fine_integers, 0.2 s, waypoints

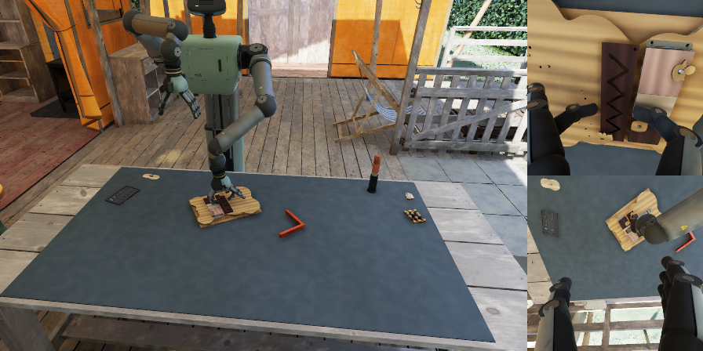R 573 -15 513, 0 0 -100, 0 100 0, 126, tips 0 -75 145, 23 74 147, 0 74 147, -23 74 147. L 497 117 34, -4 5 -100, 50 -87 -6, 45, tips 0 33 129, 23 -98 133, 0 -30 131, -23 -97 133. Base. Camera 1807 455 987, -85 -9 -52, -11 99 0
57313,-1517,51342,0,-31391,49,12610,0,-7531,14509,2303,7366,14673,0,7366,14673,-2303,7366,14673,49652,11668,3351,-29770,-7928,353,4521,0,3267,12882,2303,-9782,13339,0,-3023,13090,-2303,-9724,13339,0,0,0

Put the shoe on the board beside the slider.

57302,-1527,51352,-2,-31392,67,12610,0,-7529,14510,2303,7361,14675,0,7361,14675,-2303,7361,14675,49573,11578,4953,-29770,-7930,357,4436,0,3248,12873,2303,-10182,13039,0,-3029,13084,-2303,-10056,13078,0,-12,-2
